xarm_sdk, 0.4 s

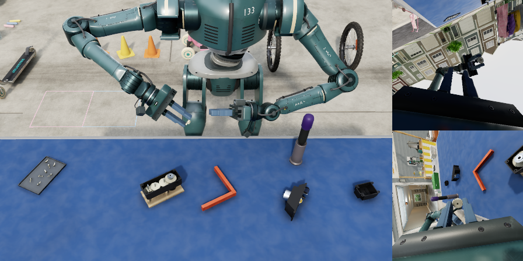R 410 -153 235, 31 81 -50, 14 -56 -82, 24. L 324 -58 187, 14 -98 11, 79 18 58, 22. Base. Camera 1232 -108 1035, -69 -1 -72, 0 100 -1
right.set_servo_cartesian([409.8, -153.4, 235.0, -121.4, -16.6, -11.1])
right.set_gripper_position(186)
left.set_servo_cartesian([324.4, -57.6, 187.4, 79.1, 53.7, -1.0])
left.set_gripper_position(172)
base.move(0.0, 0.0, 0.0)

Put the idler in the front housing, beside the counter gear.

right.set_servo_cartesian([433.8, -167.3, 203.8, -130.7, -8.6, -21.6])
right.set_gripper_position(160)
